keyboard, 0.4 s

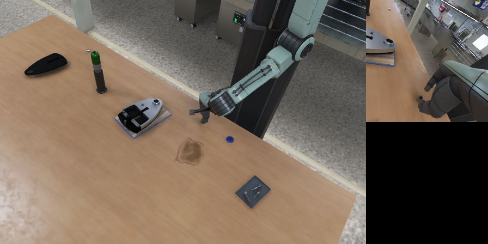R 155 951 819, 0 100 6, -9 -6 99, 14, tips 20 33 148, 20 79 149, 8 52 89, -13 49 79. Base. Camera 998, 6 77 63, 100 -7 0

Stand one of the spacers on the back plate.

> f5 x14 thumb 1 5 0 index 1 -4 0 middle 0 0 -2 ring 0 0 -1
